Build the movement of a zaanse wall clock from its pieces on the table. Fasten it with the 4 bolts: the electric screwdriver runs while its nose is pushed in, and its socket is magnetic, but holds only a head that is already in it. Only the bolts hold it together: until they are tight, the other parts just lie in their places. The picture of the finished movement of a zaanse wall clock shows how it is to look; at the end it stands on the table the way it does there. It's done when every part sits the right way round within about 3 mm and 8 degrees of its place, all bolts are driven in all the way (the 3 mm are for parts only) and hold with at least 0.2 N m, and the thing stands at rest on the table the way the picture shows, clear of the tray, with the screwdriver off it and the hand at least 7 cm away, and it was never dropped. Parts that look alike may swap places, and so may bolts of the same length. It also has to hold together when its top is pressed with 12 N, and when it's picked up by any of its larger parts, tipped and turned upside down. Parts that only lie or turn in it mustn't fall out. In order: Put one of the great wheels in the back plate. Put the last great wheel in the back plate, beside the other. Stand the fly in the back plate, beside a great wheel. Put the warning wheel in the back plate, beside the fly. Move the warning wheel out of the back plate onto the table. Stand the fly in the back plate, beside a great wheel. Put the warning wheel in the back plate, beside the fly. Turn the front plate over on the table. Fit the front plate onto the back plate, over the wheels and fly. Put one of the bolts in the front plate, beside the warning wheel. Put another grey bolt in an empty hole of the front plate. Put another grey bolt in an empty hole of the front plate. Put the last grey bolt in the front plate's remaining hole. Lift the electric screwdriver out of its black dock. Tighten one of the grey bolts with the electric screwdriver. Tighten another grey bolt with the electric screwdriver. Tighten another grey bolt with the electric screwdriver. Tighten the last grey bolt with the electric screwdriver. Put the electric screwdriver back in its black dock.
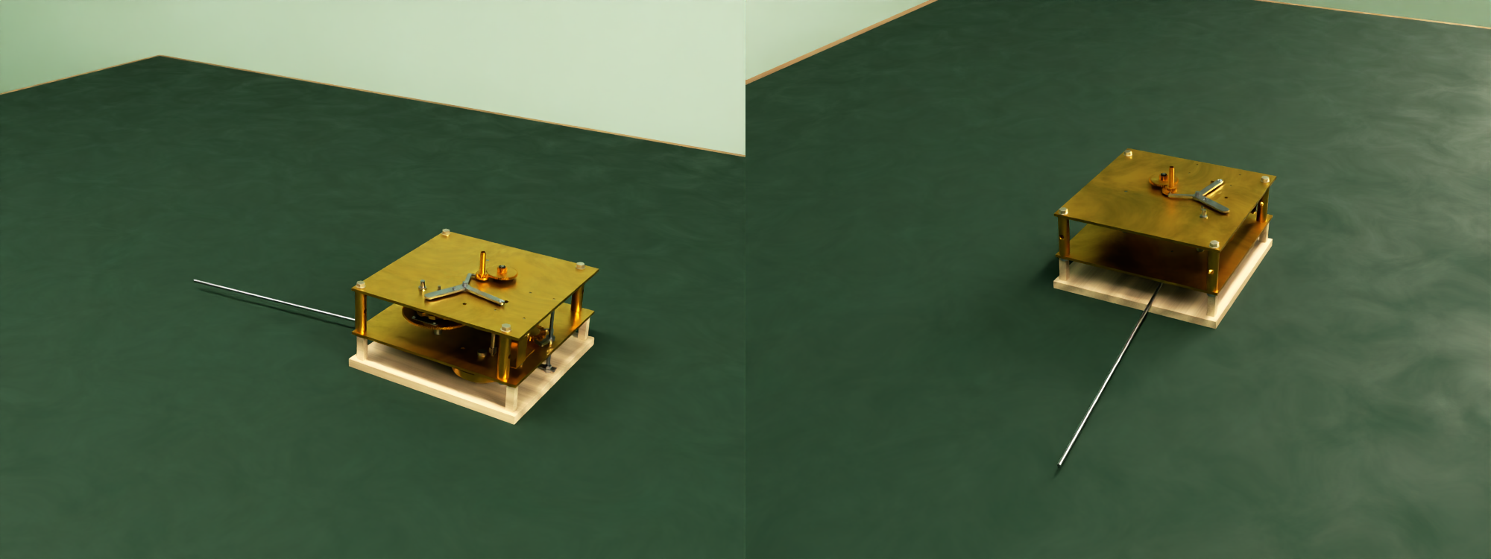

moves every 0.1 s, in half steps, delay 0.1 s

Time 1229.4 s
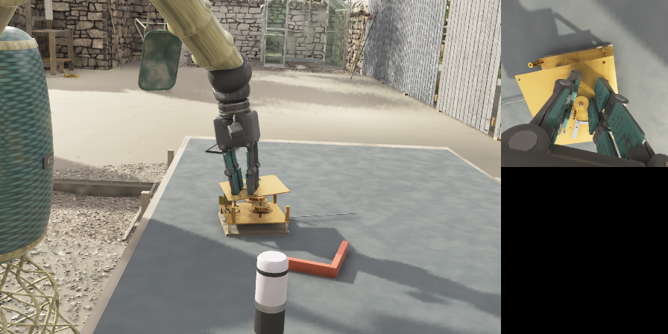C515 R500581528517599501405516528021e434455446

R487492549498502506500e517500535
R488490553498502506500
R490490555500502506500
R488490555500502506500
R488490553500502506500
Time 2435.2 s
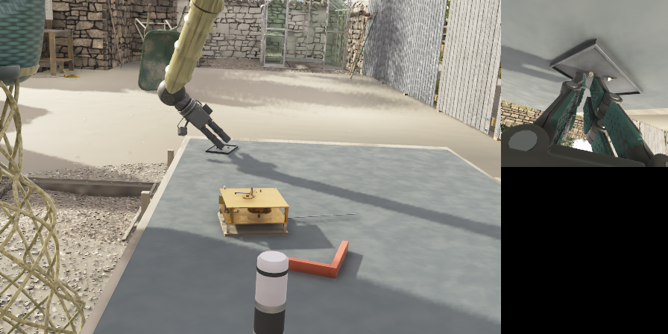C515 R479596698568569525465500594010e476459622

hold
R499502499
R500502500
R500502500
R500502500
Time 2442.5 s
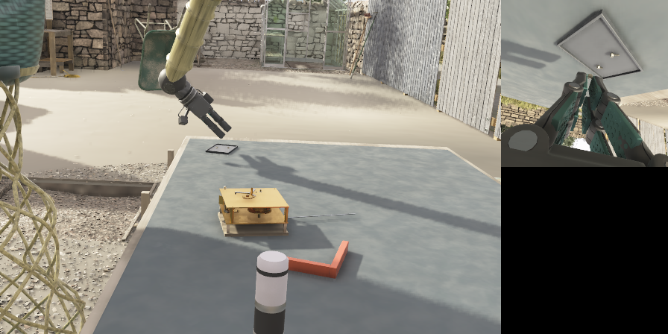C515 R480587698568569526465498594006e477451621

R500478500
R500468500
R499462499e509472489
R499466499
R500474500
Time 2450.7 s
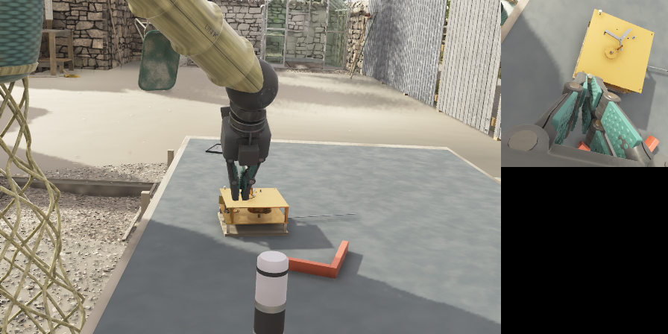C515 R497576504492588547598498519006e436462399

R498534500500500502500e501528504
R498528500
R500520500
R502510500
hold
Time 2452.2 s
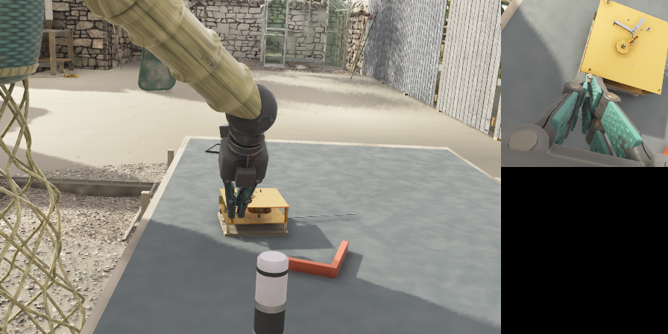C515 R497584504491587548598500518006e437468399

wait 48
R500500502
R501500504
R501502506498500498500
R500502508496500499500
R501502512496500499500
R501502514496500499500
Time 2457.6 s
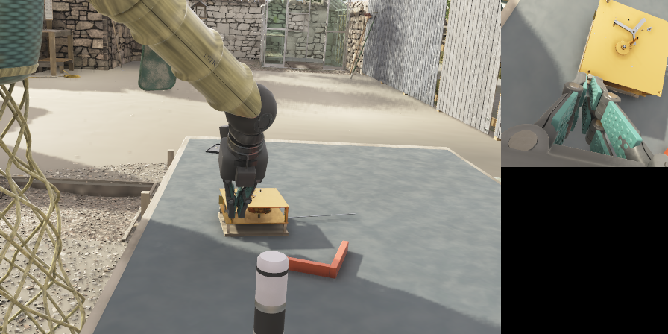C515 R497585505491588547598500518006e438468401

R501502512496500499500
R500500508496500499500
R499500506
hold
hold
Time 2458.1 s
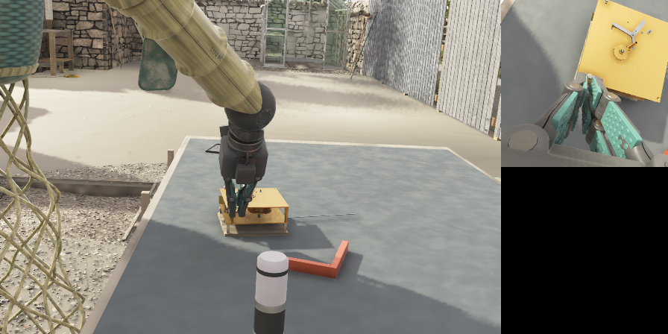C515 R497585508492589544598500518006e441465404

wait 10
R500502500
hold
R500502502
R500502502
R500502500
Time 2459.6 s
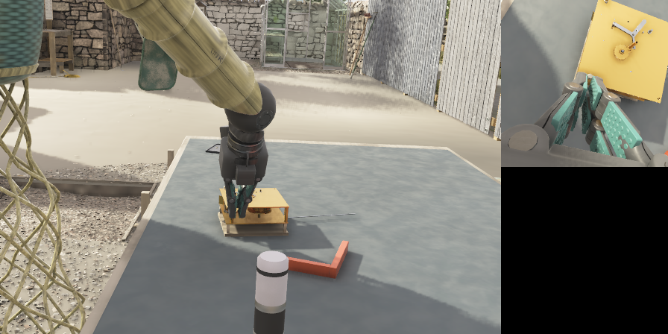C515 R497586508492589544598500518006e441466404

R500502500
R500502500
R500502500
R500502500
R500504502
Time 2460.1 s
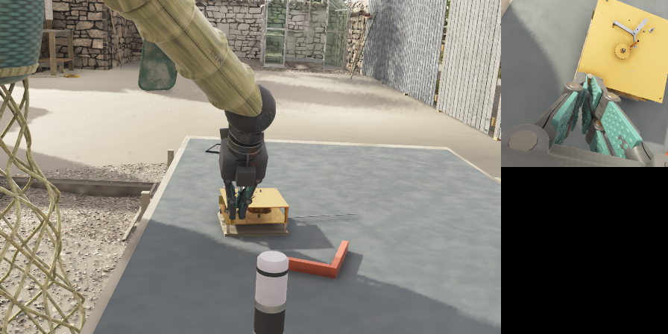C515 R497587508492589544598500518006e441466404

hold
R500502500
R500500500
hold
hold
hold
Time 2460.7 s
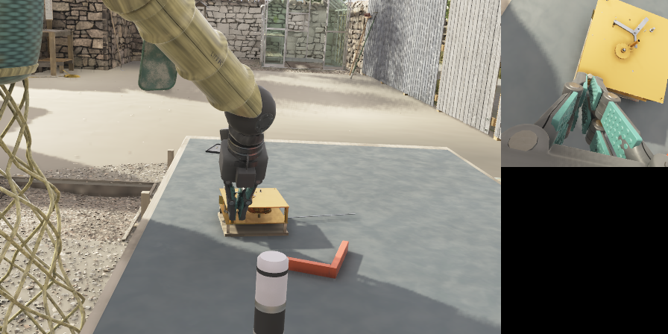C515 R497587508492589544598500518006e441466405

hold
hold
hold
hold
hold
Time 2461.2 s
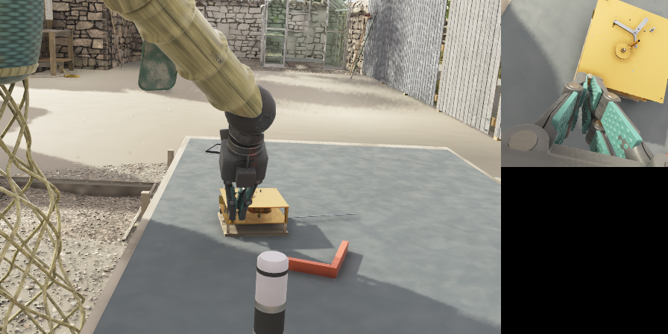C515 R497587508492589544598500518006e442466405

hold
hold
hold
hold
hold
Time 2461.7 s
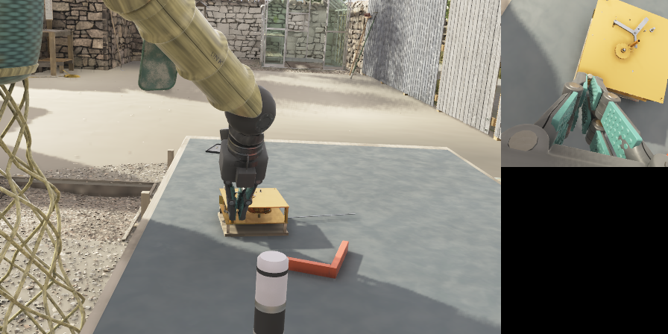C515 R497587508492589544598500518006e442466405

hold
R500502500
hold
hold
hold
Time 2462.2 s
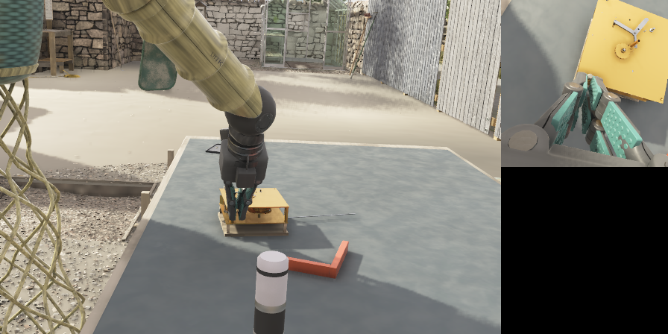C515 R497587508492589544598500518006e441466404

hold
hold
hold
hold
hold
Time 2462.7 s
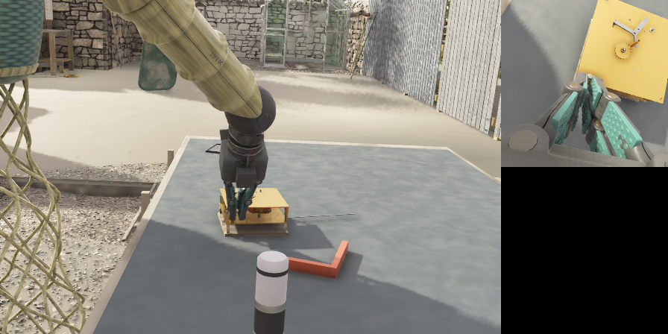C515 R497587508492589544598500518006e441466404

hold
hold
hold
hold
R496500501
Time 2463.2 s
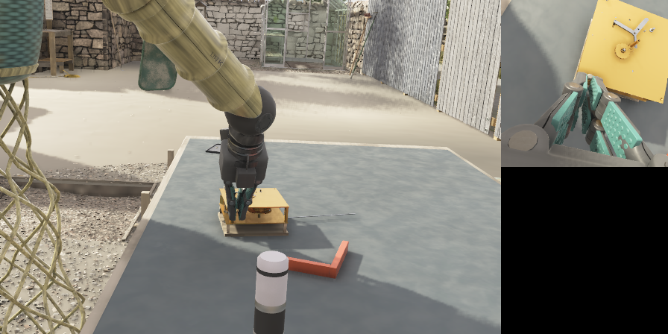C515 R497587508492589544598500518006e441466404

R494498501498498500500
R494498501498496500500
hold
hold
hold
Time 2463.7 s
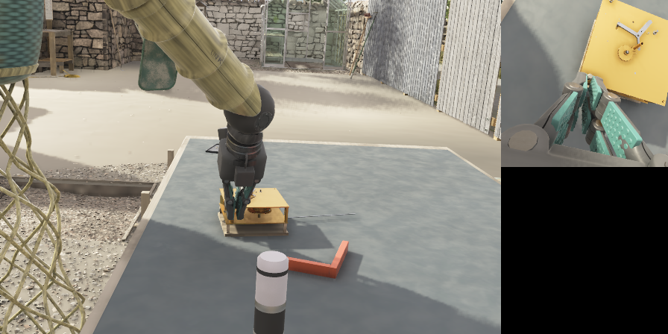C515 R496587508491590543598500520006e442466405

hold
hold
hold
hold
hold
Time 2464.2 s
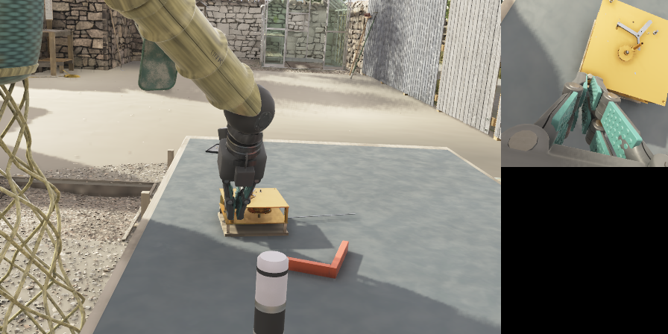C515 R496587508491590543598500520006e442466405

hold
hold
hold
R498500502502502500500
R498502502502504500500
R498502500502504500500
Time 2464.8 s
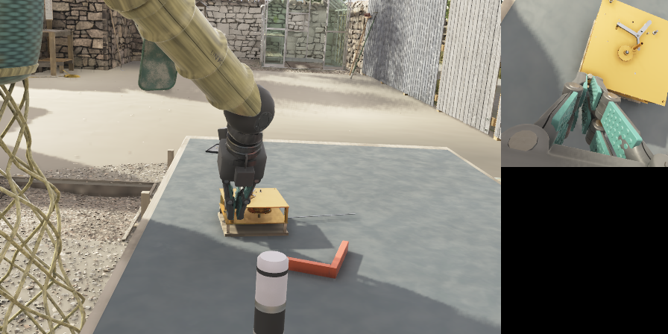C515 R496587508492589544598500519006e441466404

hold
hold
hold
hold
hold
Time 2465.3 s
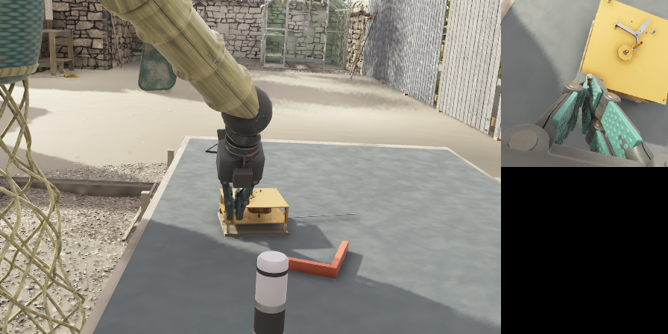C515 R496587508492589545598500518006e441466404

hold
hold
hold
hold
hold
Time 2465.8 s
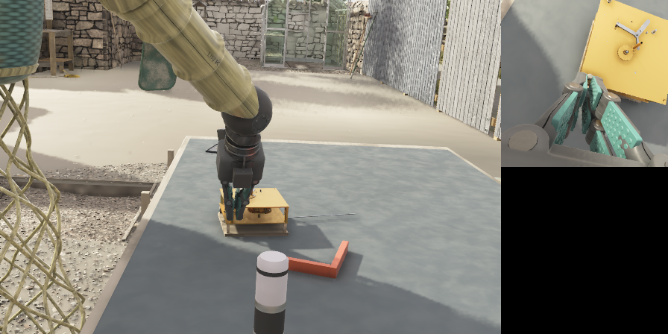C515 R496587508492589545598499518006e441466404

hold
hold
R500502500
hold
hold
hold
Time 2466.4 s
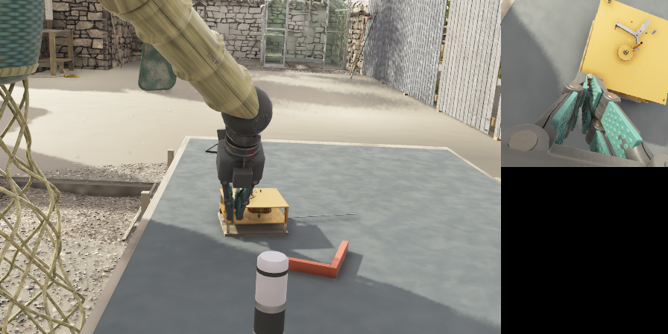C515 R496587508492589545598499518006e441466404

hold
hold
hold
hold
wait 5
R500502500498500500500
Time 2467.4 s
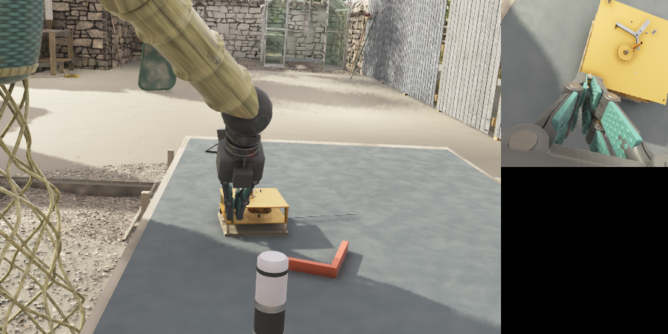C515 R496587508492589545598499518006e441466404

R502498502496500501500
R502498502494498501500
hold
R500498500498500500500
hold
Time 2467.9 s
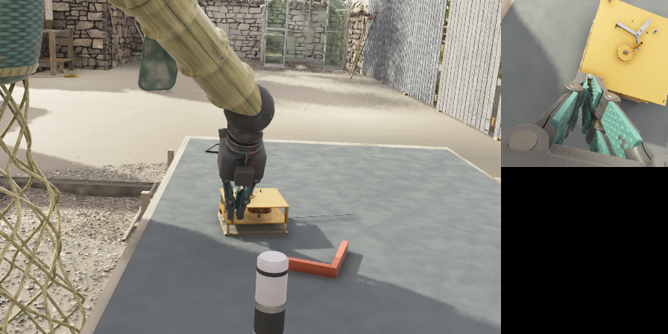C515 R496587508491590543598501518006e443465405

hold
hold
hold
R500500500
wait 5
R500502500
R500504502500500502500
R500502502
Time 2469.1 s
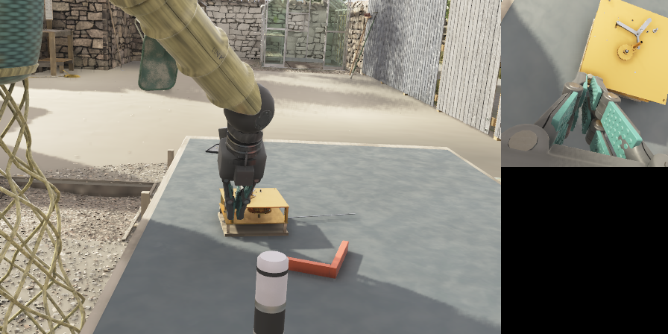C515 R496587508491590542598501518006e443464406

hold
hold
hold
hold
hold
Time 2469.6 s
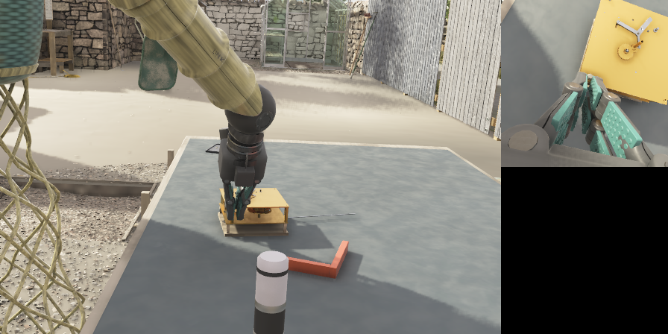C515 R496587508491590543598502518006e443465406

hold
hold
hold
hold
hold
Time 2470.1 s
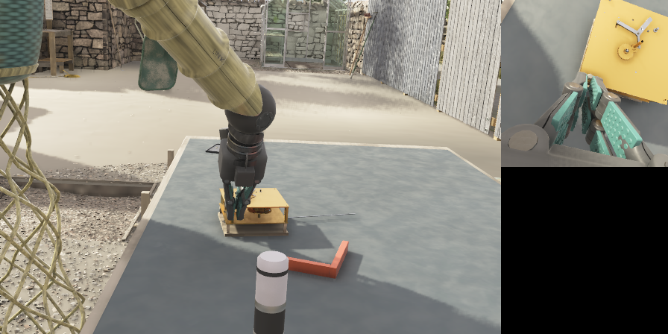C515 R496587508491590543598502518006e443465406

hold
R500500502499502496500
R500498502501504494500
R500498502
hold
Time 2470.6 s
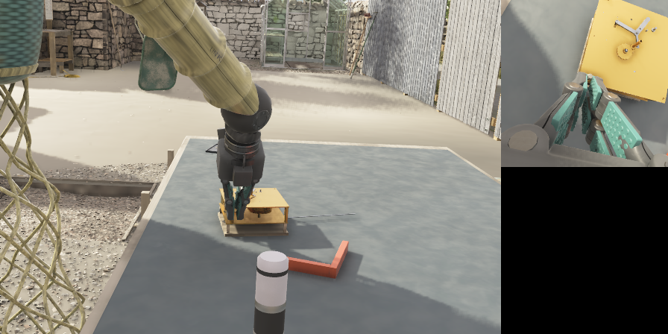C515 R496587508494590543599499517006e442464405

hold
hold
R498498500
hold
hold
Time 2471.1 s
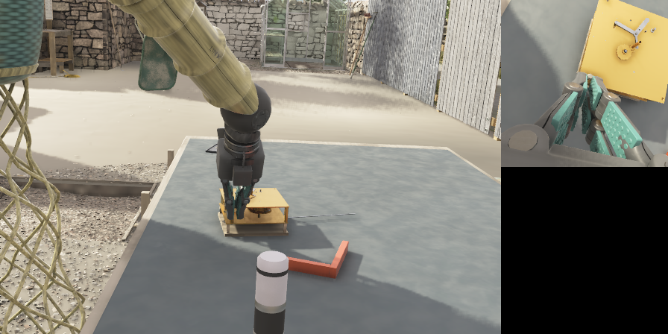C515 R496587508494590543599499517006e442464405

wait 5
R502502500502498500500
R502504498506498501500
R500504498505498503500
hold
R500502502500500500500
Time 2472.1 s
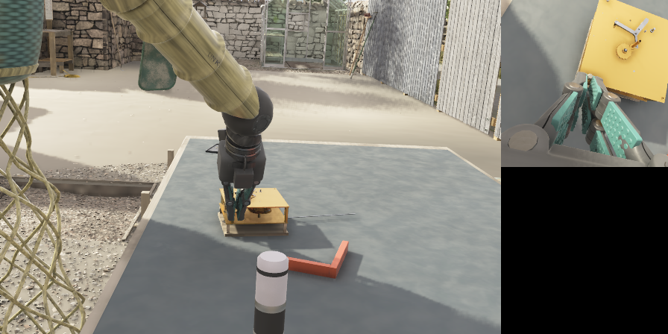C515 R496587508492589546598499518006e441466404

hold
hold
hold
hold
hold
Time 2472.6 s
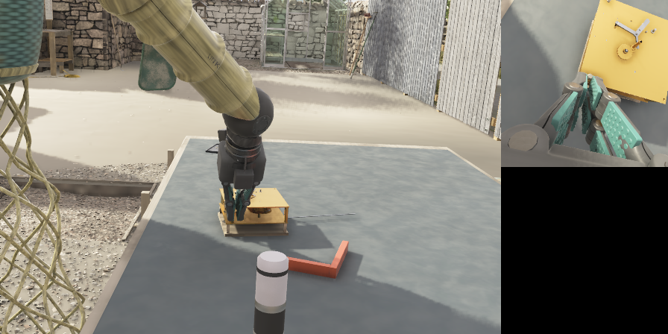C515 R496587508492589546598499518006e441466404

hold
hold
hold
hold
hold
R500502500
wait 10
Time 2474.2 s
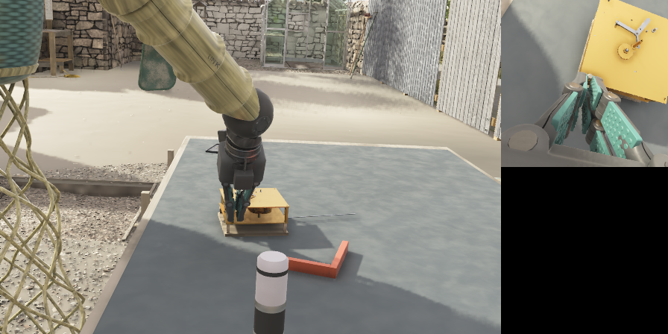C515 R496588508492589546598499518006e441466404

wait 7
R500500500498502500500
R498500500496504501500
R498500500496504501500
hold
hold
hold
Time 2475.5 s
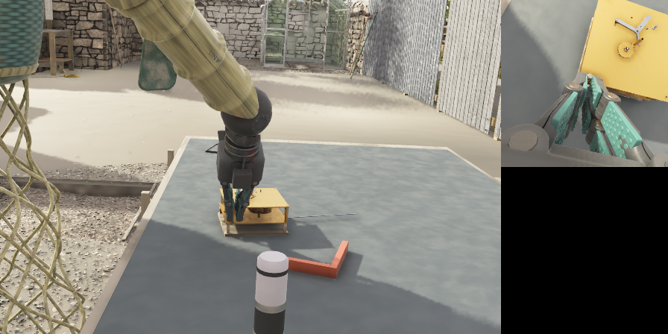C515 R496588508493590544599500516006e442465405

hold
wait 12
R500498500502496500500
R500498500502494502500
R500500500502496502500e495514495
hold
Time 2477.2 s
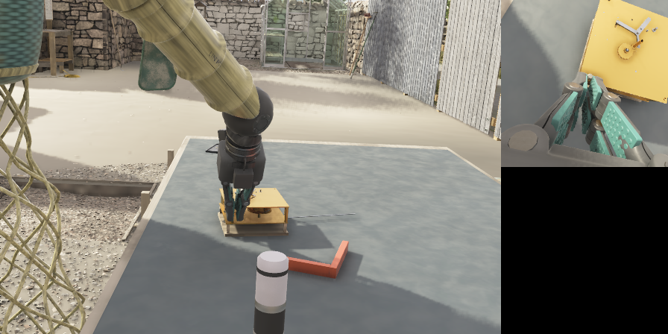C515 R496587508492589545598500518006e442466404

hold
hold
hold
hold
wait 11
R498500500496500501500
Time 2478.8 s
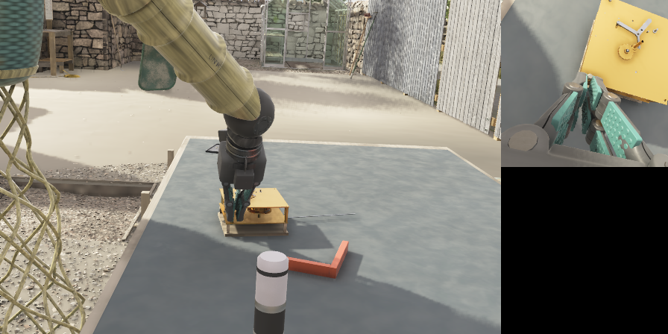C515 R496587508491589545598500519006e441467404

R498500500494500501500
hold
R500500500498498500500
R500498500
hold
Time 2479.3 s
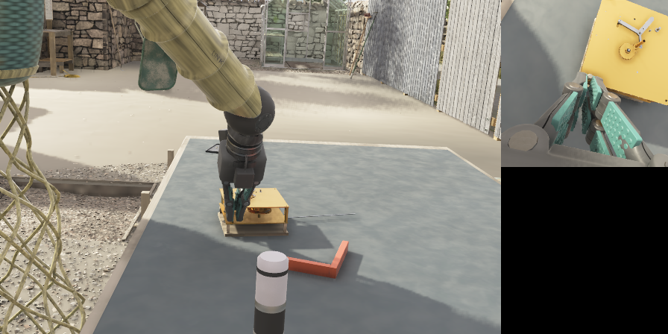C515 R496588508491590543598501519006e443465405

hold
hold
hold
hold
hold
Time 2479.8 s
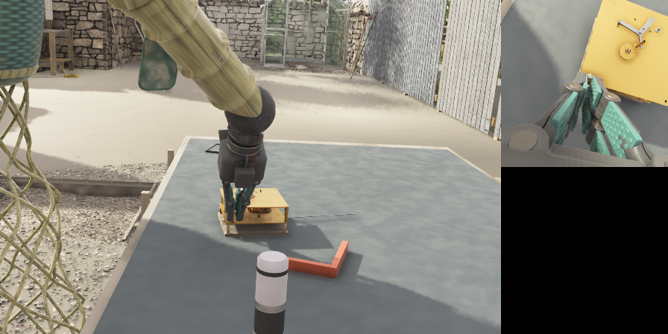C515 R496587508490590543598501519006e443465406

hold
hold
hold
hold
hold
